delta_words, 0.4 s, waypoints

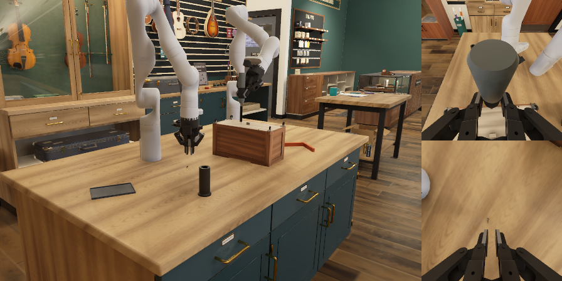R -88 376 1358, -1 99 13, 99 3 -14, 13. L 146 149 1491, -49 65 -58, -77 -1 64, 30. Camera 464, 0 24 97, 100 -1 0

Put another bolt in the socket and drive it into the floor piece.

R left 11 down 34 away 6 tipnear 6 ccw 3 tipleft 4 close 3 L up 1 tipaway 0 close 30
